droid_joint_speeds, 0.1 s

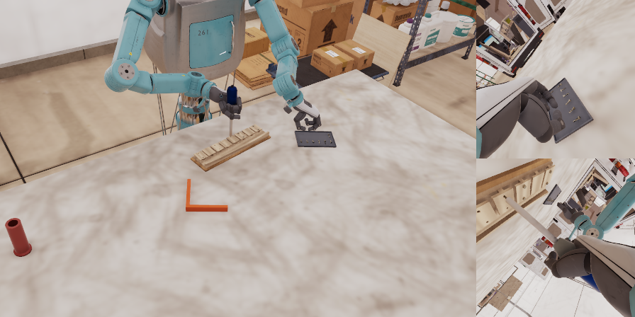R joints 60 44 -102 123 -48 -71 16, 499 -130 163, 94 -33 -5, 33 94 0, 0, tips 37 63 103, 19 34 73, 5 33 72. L joints 55 5 -52 66 1 -103 99, 580 149 43, 0 0 -100, -47 -88 0, 0, tips 17 -36 106, 19 -58 108, 6 -43 74. Torso joints 291. Base. Camera 1548 -922 1060, -61 47 -64, 57 82 6

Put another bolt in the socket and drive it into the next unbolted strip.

[0.00, 0.00, 0.00, 0.00, 0.00, 0.00, 0.00, 1.00, 0.000, 0.000, 0.000, 0.000, 0.000, 0.000, 0.000, 0.000, 0.000, 0.00, 0.00, 0.00, 0.00, 0.00, 0.00, 0.00, 1.00, 0.000, 0.000, 0.000, 0.000, 0.000, 0.000, 0.000, 0.000, 0.000, 0.000, 0.000, 0.000, 0.00]
